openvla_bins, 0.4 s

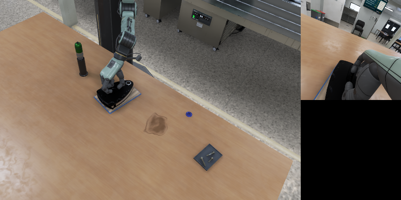R -185 -47 1244, 3 80 60, -75 41 -52, 20, tips 22 27 129, 23 79 130, 8 52 89, -14 49 79. Base. Camera 998, 7 -63 -77

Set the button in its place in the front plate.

129 116 113 128 128 128 31 128 132 127 128 128 128 128 128 128 128 128 128 128 128 128
